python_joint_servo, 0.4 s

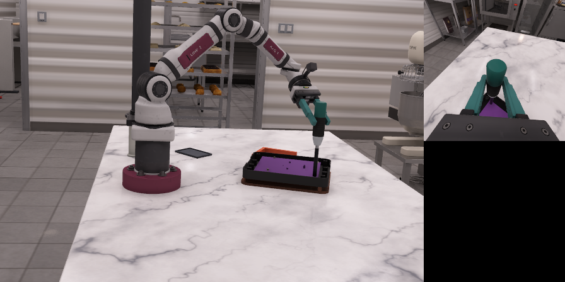R joints -23 44 84 -86 92 -81, 483 -17 210, 20 -83 -53, -97 -24 0, 34. Camera -8 -1574 498, 11 97 -22, 99 -10 5
arm.servo_j([-0.398, 0.768, 1.458, -1.509, 1.612, -1.412])
arm.gripper.move(0.034)

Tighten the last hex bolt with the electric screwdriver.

arm.servo_j([-0.396, 0.759, 1.461, -1.505, 1.611, -1.419])
arm.gripper.move(0.020)
